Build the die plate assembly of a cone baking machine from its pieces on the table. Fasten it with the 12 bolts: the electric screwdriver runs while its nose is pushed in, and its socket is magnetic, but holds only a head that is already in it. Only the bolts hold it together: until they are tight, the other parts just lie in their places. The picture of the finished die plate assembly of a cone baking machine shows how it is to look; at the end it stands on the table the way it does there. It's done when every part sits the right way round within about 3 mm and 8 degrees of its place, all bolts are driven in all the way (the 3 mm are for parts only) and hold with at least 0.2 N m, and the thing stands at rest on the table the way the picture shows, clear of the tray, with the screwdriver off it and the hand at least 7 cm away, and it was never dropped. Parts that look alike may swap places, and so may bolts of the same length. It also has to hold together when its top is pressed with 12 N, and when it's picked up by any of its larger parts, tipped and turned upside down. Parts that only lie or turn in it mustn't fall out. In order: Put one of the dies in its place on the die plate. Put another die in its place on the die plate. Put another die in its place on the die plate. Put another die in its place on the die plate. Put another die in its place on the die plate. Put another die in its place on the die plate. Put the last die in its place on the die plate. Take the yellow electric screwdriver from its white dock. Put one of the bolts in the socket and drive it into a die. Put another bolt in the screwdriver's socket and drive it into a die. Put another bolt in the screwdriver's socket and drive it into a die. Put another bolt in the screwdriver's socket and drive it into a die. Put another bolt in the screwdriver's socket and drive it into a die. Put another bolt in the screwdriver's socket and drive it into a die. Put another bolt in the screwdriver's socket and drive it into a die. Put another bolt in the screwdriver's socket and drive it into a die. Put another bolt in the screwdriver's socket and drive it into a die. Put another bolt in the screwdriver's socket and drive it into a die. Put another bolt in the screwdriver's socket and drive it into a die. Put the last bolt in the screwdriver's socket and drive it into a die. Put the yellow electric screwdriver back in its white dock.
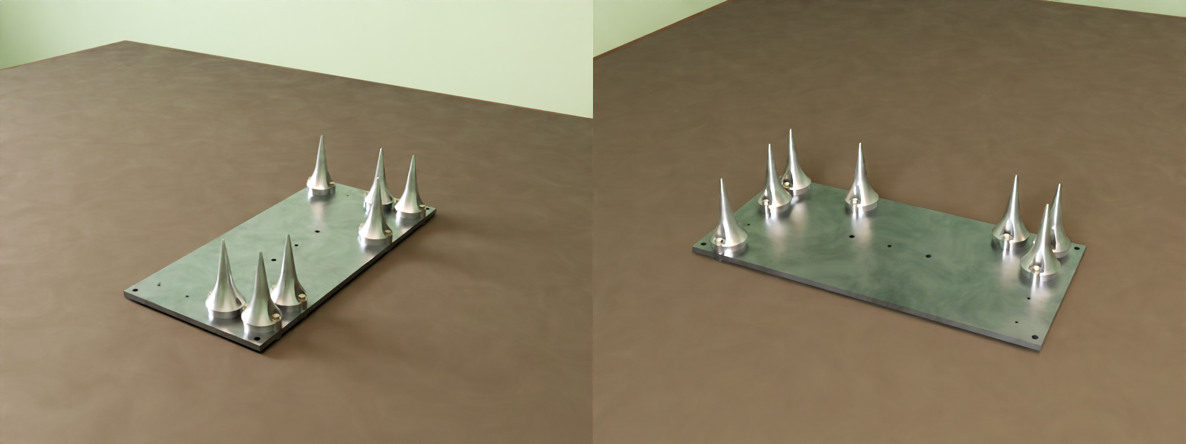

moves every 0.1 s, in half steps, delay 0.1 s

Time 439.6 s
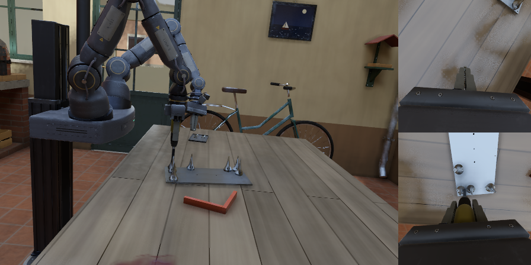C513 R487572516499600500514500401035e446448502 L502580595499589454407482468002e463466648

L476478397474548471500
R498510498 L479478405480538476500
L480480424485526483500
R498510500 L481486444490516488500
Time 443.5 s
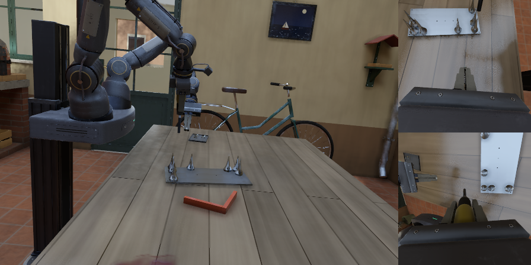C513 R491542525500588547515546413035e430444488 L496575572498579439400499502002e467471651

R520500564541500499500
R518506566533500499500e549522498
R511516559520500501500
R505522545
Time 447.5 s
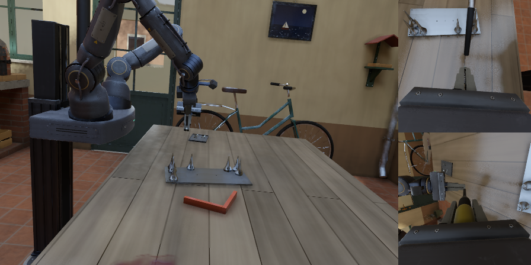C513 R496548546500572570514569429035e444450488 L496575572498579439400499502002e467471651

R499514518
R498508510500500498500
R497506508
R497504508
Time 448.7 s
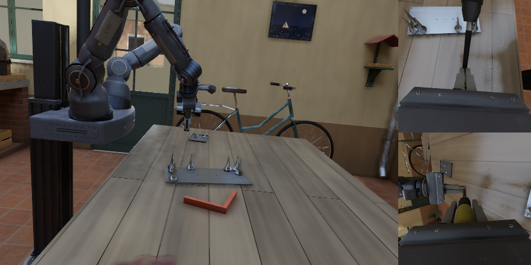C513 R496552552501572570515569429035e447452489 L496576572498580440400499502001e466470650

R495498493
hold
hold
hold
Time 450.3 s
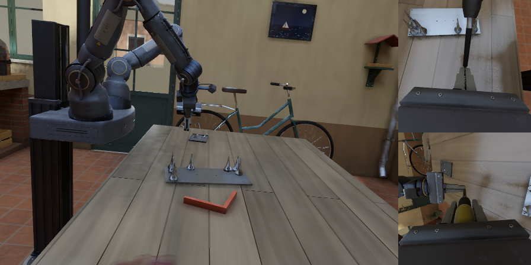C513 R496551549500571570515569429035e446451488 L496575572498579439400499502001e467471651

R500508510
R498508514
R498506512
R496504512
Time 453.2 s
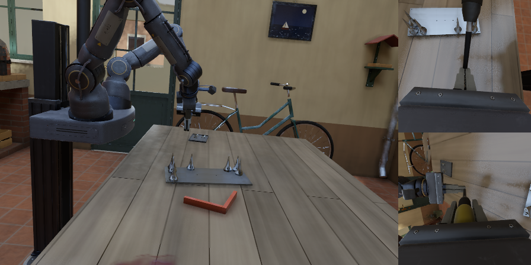C513 R496553550500571570515569430035e448452489 L496575572498579439400499502014e467470650

L498500500
hold
R497494495 L499496504
R497480483498500500500 L501482518
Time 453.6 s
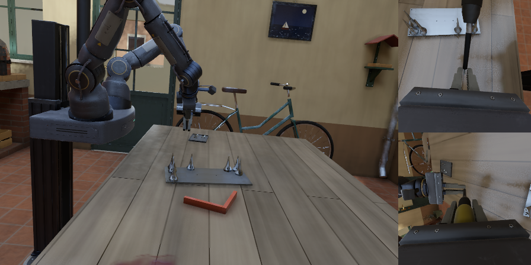C513 R496553550500571570515569429035e447452489 L496575571498579439400499502010e466470651

R495468467494498499500 L502470537500502498500
R488458451484498499500 L504466561506512491500e459476530
R480460440471500501500 L508472584511522484500
R475464441459500501500 L512488599516534476500
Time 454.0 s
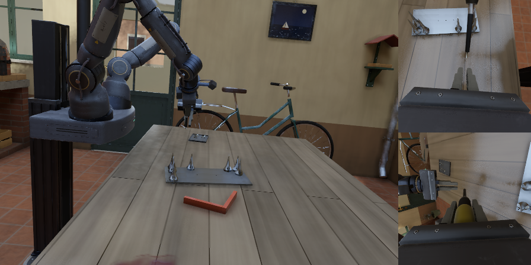C513 R495546542500577564515564424035e438446489 L497570581498581441400503507008e458466656

R473470443451500500500 L513504607519544471500
R474474449447500501500 L515514606522554467500
R475480453447500501500 L517516604526560468500
R477492454449500502500 L519516605528566468500e489504518
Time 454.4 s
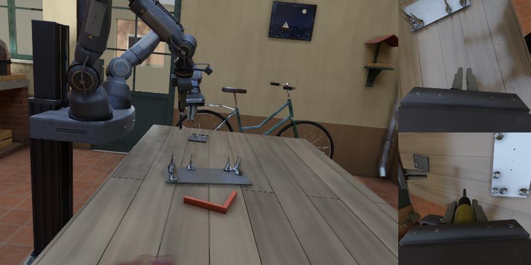C513 R490541531499594534515534407035e427441494 L500571603499588453411520541008e453464661

R479510456453500500500 L521512609529570470500
R483542467462500500500 L522512611529572472500
R487570480472500499500 L522512611530574477500
R493586493 L521516607529572483500
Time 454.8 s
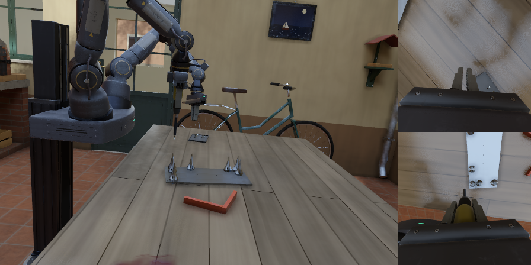C513 R486546523499600504515505401035e430440499 L505573625499596472448523582008e451465664

R498582502 L518522600529570486500e505522519
R500566502498500500500 L514544587526564490500
R498542500 L511566567521556493500
R498518498500500500500 L506580537517546495500
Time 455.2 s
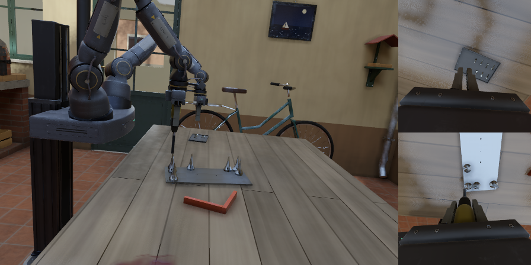C513 R486562523499600500515500401035e440444504 L508581645499600491494509599008e453472668

R498504498 L502582512515536496500
L500566498509520497500
L501548496504508499500
L500524498
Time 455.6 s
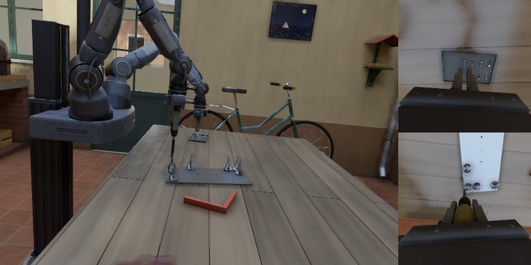C513 R486564523499600500515500401035e441444504 L509596649500600500516501599008e461480668

hold
hold
hold
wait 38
R498500498 L498502498500498500500
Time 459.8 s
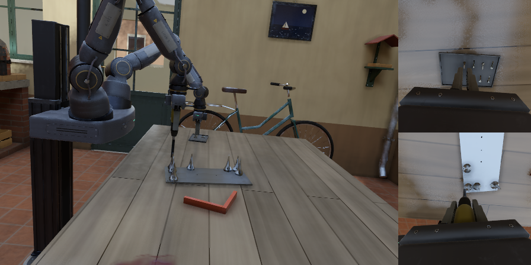C513 R486563523499600500515500401035e441444504 L510598648500600500516500599008e462480667

R500506498 L496510497500492502500
R502512498 L494516497500490502500
R502512498 L496514499
R498508498 L500510500
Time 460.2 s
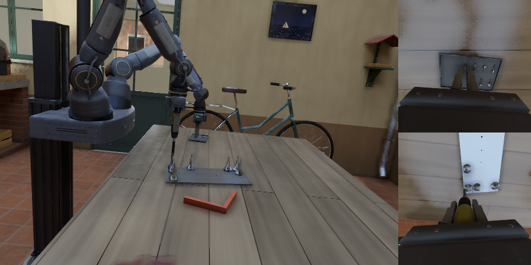C513 R487566523499600500515500401035e443445505 L509601648499600500511501599008e463482667

R496504497 L500506500
L498504500
R498500498 L498502500
R498500500 L498504500
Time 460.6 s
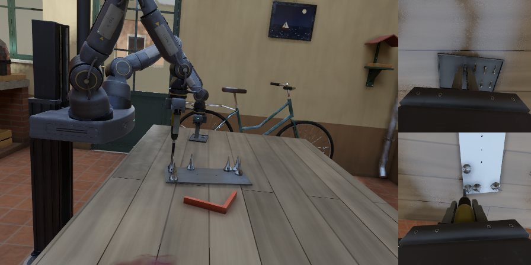C513 R486567523499600500515500401035e444445505 L509602648499600500512500599008e464483667

R498502500
R498502500 L498502498
R496502497 L498502498
hold
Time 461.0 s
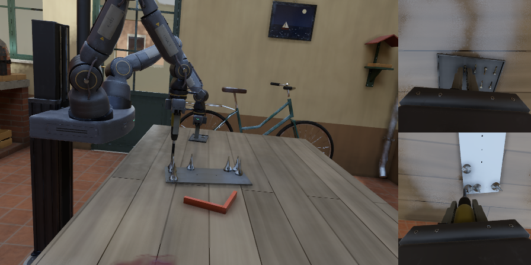C513 R486568523499600500515500401035e444446505 L509603648499600500512500599008e464483667

R496500499 L498500500
R498498500
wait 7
R498498500 L498500500500498500492
R498504500
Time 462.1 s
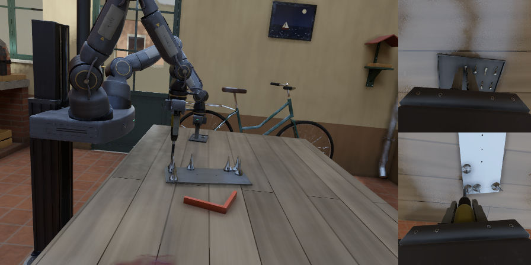C513 R486568523499600500515500401035e444446505 L509603648499600500512500599008e464483667

R496510499
R496514499
R496514499
R498510498
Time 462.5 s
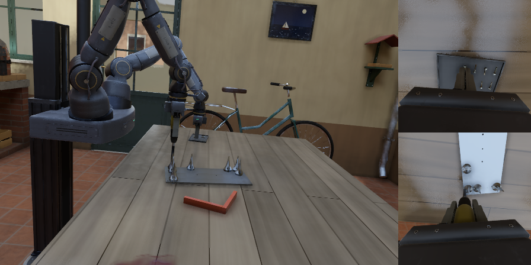C513 R486570523499600500515500401035e446447506 L509603648499600500511500599001e464483667

R496508497
R498508498
hold
R498508498
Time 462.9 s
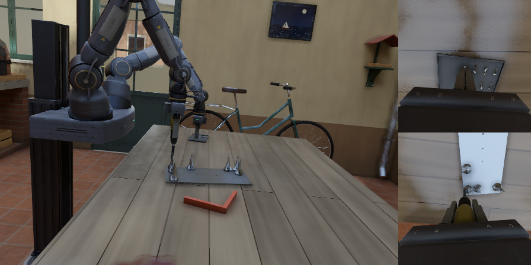C513 R486571523499600500515500401035e447447506 L509603648499600500511500599001e464483667

hold
R498508498
hold
R498508500
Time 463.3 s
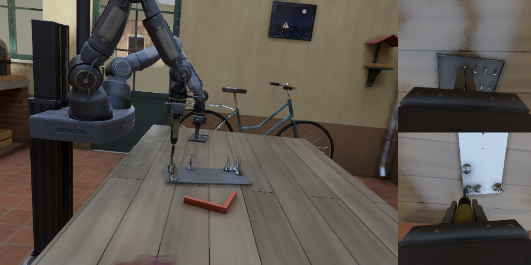C513 R486571523499600500515501401035e447447506 L509603648499600500511500599002e464483667

R498510500 L498498498
L499478496
R496510497 L500454490500498500500
L503438468496486499500e481466495
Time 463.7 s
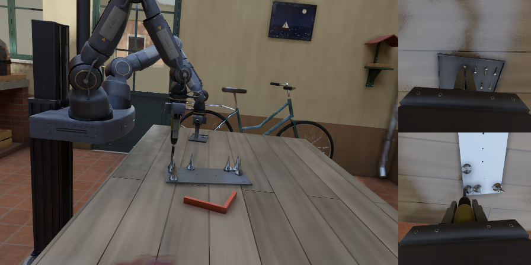C513 R486571523498600500515500401035e447447506 L509601648499600500511500599002e463480666

R496510499 L506434438490472500500
L506450412483456503500
L507466394477444506500
R498510498 L509476384474436510500
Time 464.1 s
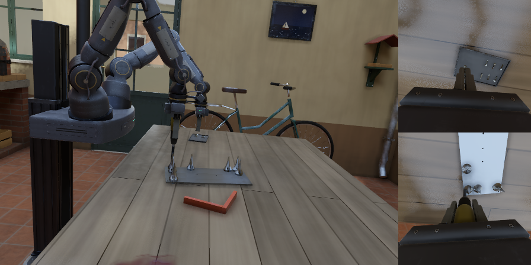C513 R486571523499600500515500401035e447447506 L511589634499600491486509599002e462475662

L514478381471430514500
L513478383470426519500
L513480385468424523500e521514483
L513476387469424527500
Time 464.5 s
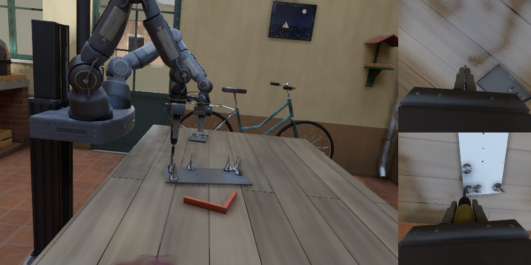C513 R486571523498600500515500401035e447447506 L513585610498596471439522576002e467476657

L514468389469426529500
R498510498 L510466390470434532500
L508470388472438534500e522512475
L509476394477448531500
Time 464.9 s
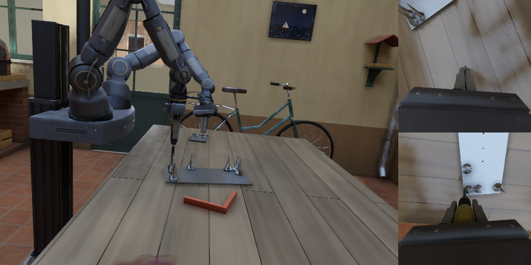C513 R486571523498600500515500401035e447447506 L516579587498587450406516531002e471478652

R498510498 L512480403481458527500
R498512498 L510482425487472518500
L507486444492484511500
L505492470495492505500
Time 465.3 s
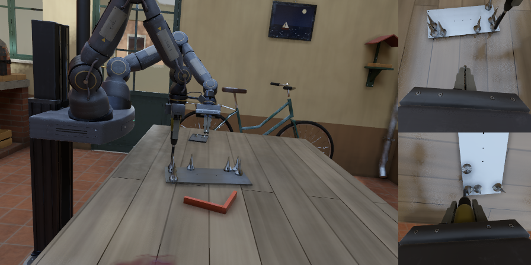C513 R486572523498600500515501401035e447448506 L519576569498580440400501504002e475479645

L502496486
R498512500
hold
hold
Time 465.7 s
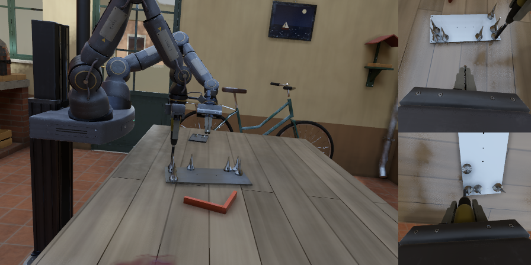C513 R486572523498600500515500401035e448448506 L519575566498579439400499502002e476479644

hold
hold
hold
hold
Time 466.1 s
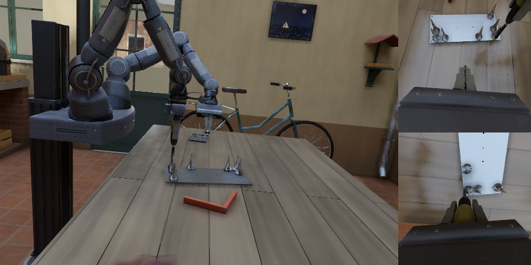C513 R486572523498600500515500401035e448448506 L519575566498579439400499502002e476479644

hold
L498500500
hold
hold
